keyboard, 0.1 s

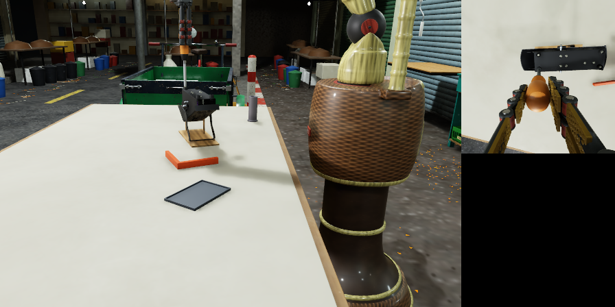R -173 41 1468, 0 100 2, 32 2 -95, 36. Base. Camera 400, 0 31 95, 100 -1 0

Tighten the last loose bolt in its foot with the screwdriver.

> f1 x16
